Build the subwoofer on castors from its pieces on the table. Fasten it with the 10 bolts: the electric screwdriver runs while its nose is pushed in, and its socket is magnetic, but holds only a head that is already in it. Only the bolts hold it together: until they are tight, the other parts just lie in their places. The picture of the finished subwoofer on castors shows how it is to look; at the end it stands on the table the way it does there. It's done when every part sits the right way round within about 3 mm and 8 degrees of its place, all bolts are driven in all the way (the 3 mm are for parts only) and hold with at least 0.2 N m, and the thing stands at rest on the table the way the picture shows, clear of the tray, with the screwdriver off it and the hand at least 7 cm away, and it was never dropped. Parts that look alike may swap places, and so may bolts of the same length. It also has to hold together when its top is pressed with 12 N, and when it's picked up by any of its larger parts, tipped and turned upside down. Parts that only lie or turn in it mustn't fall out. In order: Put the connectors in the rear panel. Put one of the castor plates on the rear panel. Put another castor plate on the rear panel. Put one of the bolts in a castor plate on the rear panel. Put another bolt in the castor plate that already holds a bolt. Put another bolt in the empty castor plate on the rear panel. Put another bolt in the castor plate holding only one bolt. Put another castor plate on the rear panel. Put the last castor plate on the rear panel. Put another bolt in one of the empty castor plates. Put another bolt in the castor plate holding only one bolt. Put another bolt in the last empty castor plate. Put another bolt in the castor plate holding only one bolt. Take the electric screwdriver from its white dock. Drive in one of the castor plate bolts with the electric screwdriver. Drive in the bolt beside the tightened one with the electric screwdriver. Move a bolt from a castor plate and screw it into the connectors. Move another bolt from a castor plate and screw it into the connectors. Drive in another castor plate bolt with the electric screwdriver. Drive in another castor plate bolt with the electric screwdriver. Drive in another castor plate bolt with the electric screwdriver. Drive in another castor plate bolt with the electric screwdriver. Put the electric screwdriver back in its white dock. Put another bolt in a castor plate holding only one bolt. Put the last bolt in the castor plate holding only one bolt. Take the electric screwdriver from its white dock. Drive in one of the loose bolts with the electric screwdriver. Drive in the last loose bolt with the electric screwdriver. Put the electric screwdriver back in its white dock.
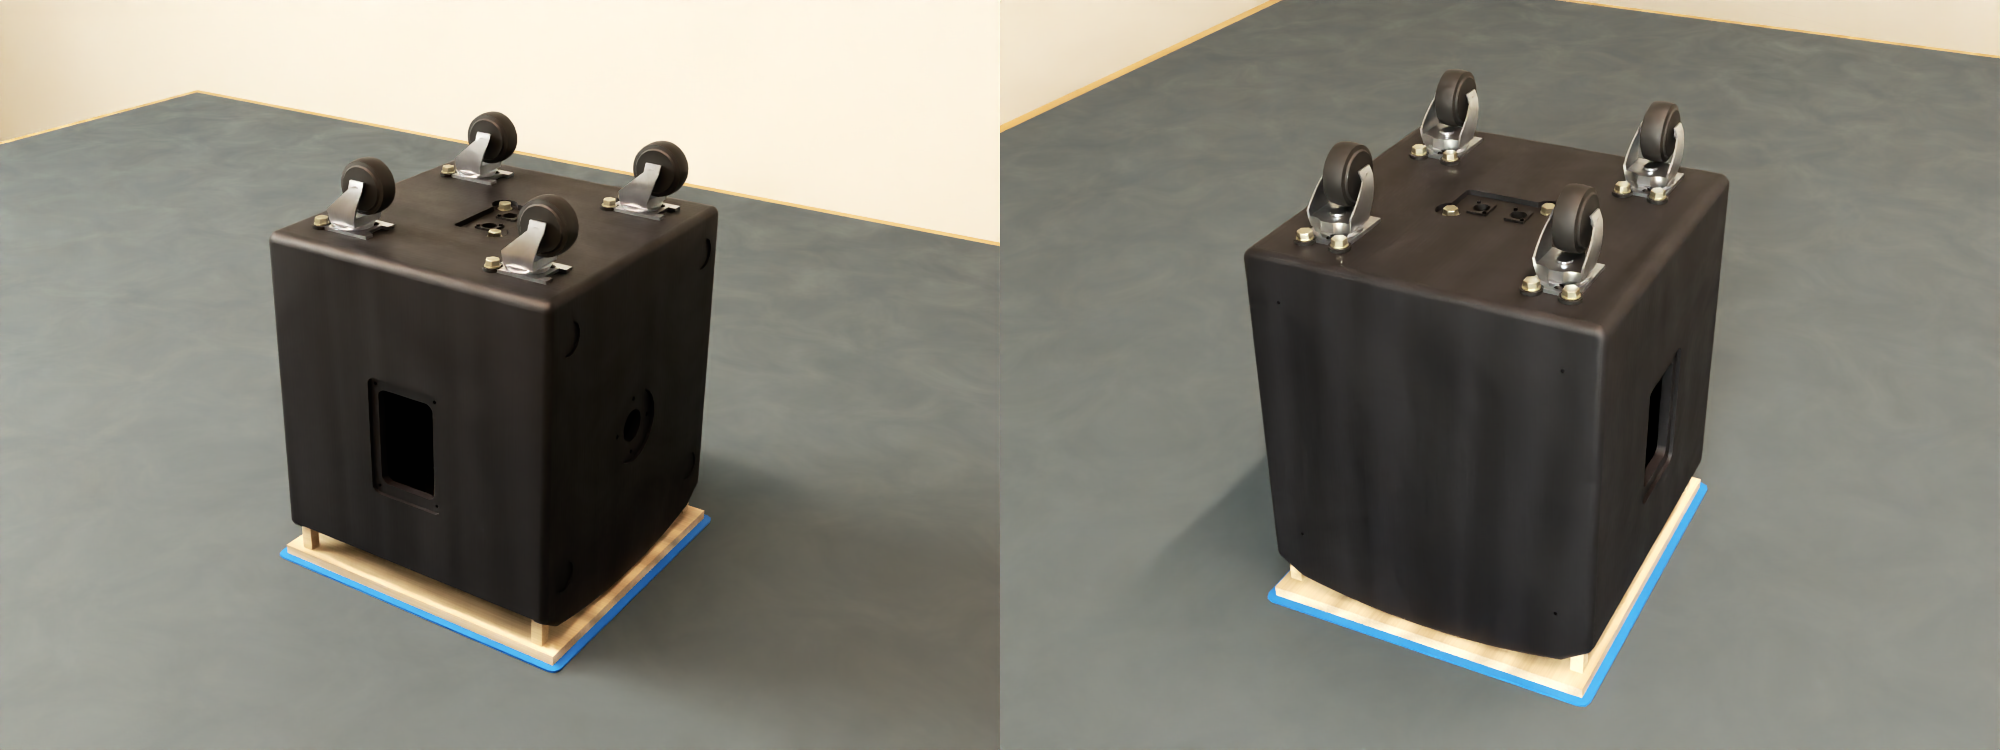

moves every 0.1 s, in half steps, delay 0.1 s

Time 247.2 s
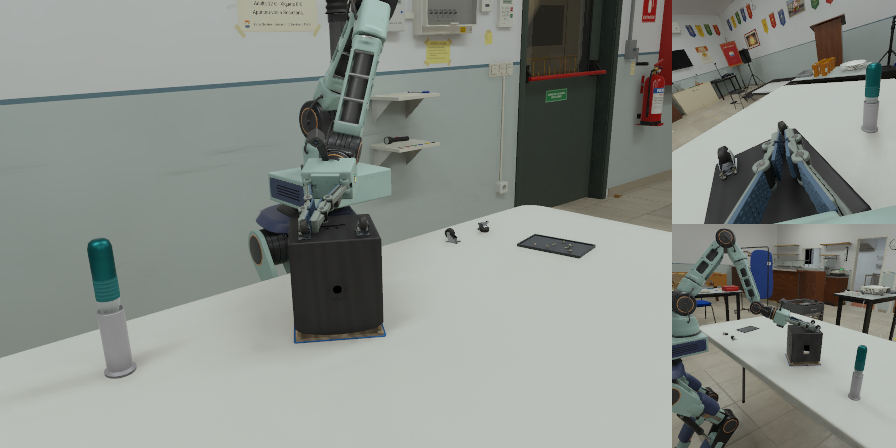C517 R489563479479527406402501522006e527468584

hold
hold
hold
hold
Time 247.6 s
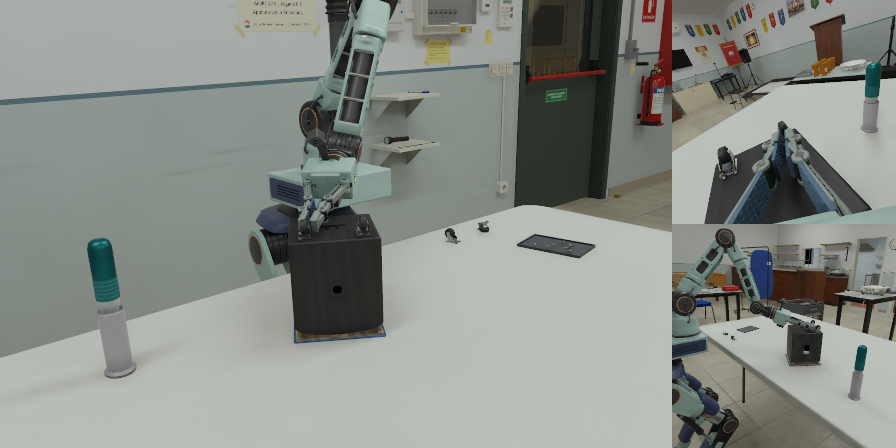C517 R489563479479527406402501522006e527468584

hold
hold
R500500498500500500515
R498500498500500500504
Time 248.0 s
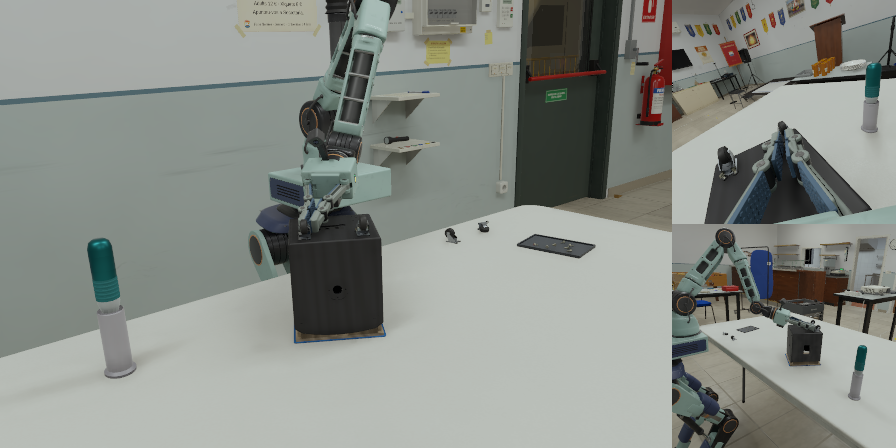C517 R489563479479527406402501522006e526468584

hold
hold
hold
hold
